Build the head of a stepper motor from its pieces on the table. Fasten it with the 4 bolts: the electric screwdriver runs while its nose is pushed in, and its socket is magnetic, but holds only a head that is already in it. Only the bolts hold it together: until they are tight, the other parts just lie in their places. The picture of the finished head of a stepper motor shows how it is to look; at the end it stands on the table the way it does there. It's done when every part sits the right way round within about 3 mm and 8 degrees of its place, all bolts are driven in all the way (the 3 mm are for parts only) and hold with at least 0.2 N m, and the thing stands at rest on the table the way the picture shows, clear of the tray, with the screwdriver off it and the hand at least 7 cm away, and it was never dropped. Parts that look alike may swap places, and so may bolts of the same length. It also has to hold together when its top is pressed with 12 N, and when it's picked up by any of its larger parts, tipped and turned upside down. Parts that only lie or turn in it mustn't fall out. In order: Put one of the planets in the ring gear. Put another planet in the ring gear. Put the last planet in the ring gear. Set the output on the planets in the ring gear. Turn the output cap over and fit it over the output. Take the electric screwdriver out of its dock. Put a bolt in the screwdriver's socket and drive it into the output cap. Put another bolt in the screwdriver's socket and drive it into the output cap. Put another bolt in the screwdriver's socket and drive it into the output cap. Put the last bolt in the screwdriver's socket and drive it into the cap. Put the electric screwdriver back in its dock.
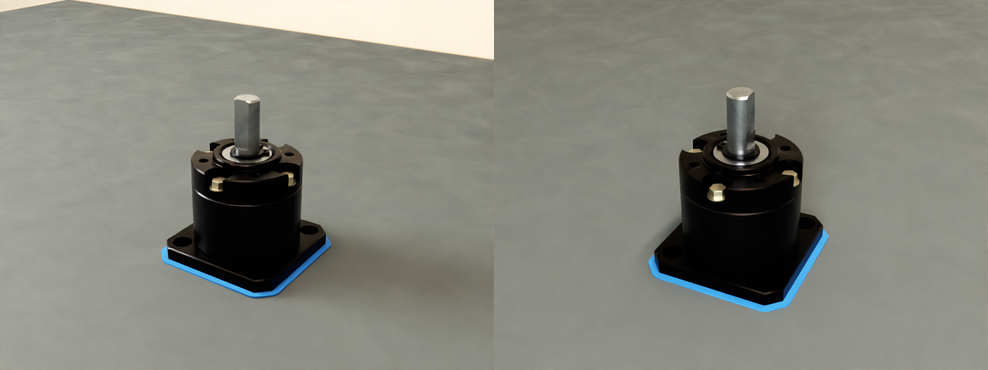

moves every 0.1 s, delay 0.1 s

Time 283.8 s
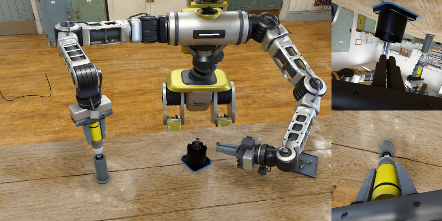C535 R443650427500600501417500444035e415595493 L540671440414521547452500412004e620635474

R502462501
R506462502
R513466502
R522470503
R532475505
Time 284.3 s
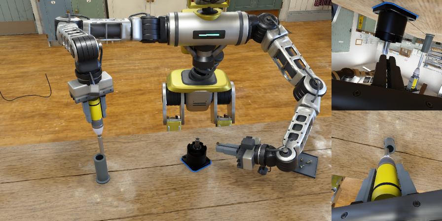C535 R446633428500600501417500444035e416589492 L540671440414521547452500412004e620636473

R541478507
R546481509e513485486
R548483509
R549484509
R550484508
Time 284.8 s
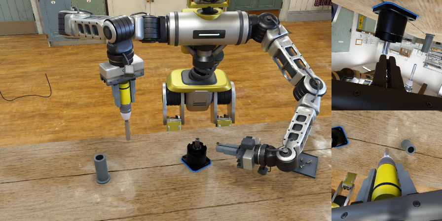C535 R470621432499600501417500444035e422582485 L540671440414521547452500412004e620635473

R550485508
R550488509e526483481
R550492509
R550497509
R550503509
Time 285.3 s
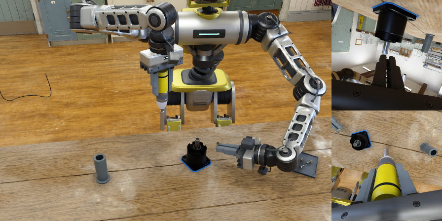C535 R497615437499600501417500444035e436574475 L540671440414521547452500412004e620635473

R550508510
R550511510e535494483
R550511509
R549512509
R549513509
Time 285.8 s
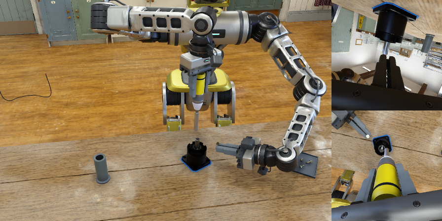C535 R521620442499600501417500444035e454571466 L540671440414521547452500412004e620635473

R545513508501499500500
R539513507
R529512505500500499500
R520510503
R511507502
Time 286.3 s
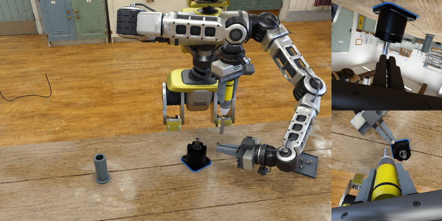C535 R544628446500600502418501443035e473572460 L540671440414521547452500412004e620635473

R505505501
hold
hold
R500499500
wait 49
R500499500500505500500 L501499502
